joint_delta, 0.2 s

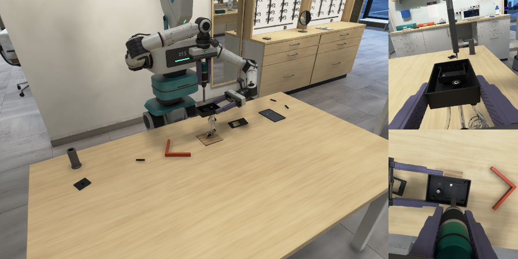R joints 115 18 -84 94 -65 101 84, 396 -33 341, 1 0 -100, -9 -100 0, 34. L joints 48 50 -66 100 -36 49 -88, 414 14 185, -9 -98 -17, -100 9 0, 75. Torso joints 339. Base. Camera 1342 -708 784, -71 46 -53, 56 83 -3

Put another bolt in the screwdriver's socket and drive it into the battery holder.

R500500500499500501499466 L497498500496500501496490 B500500500
